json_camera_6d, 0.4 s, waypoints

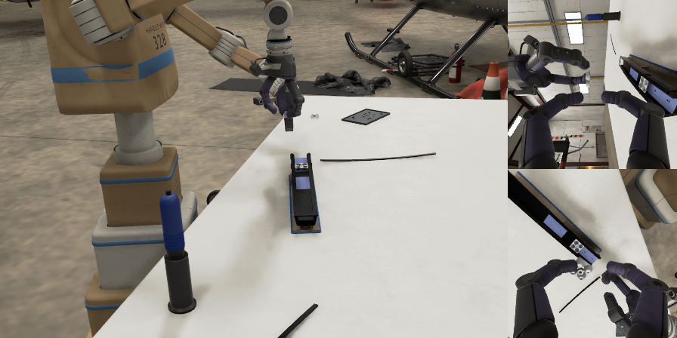R 66 -126 1341, 5 93 36, -63 -25 73, 39, tips 0 -28 130, 0 28 131. L 88 -142 1384, 2 37 -93, 5 93 37, 24, tips 0 21 130, 0 -20 131. Base. Camera 558, -6 -93 -37
{"right": {"position": [0.066, -0.126, 1.341], "rotation": [-0.771, 0.270, -0.577, -0.634, -0.249, 0.732], "gripper": 0.039, "thumb": [0.000, -0.028, 0.130], "index": [0.000, 0.028, 0.131]}, "left": {"position": [0.088, -0.142, 1.384], "rotation": [-0.998, 0.056, 0.004, 0.053, 0.928, 0.368], "gripper": 0.024, "thumb": [0.000, 0.021, 0.130], "index": [0.000, -0.020, 0.131]}, "base": [0.000, 0.000, 0.000]}

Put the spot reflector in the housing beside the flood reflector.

{"right": {"position": [0.066, -0.126, 1.341], "rotation": [-0.771, 0.270, -0.577, -0.634, -0.249, 0.732], "gripper": 0.039, "thumb": [0.000, -0.028, 0.130], "index": [0.000, 0.028, 0.131]}, "left": {"position": [0.088, -0.142, 1.384], "rotation": [-0.998, 0.055, 0.004, 0.053, 0.928, 0.368], "gripper": 0.024, "thumb": [0.000, 0.021, 0.130], "index": [0.000, -0.020, 0.131]}, "base": [0.005, 0.013, 0.000]}
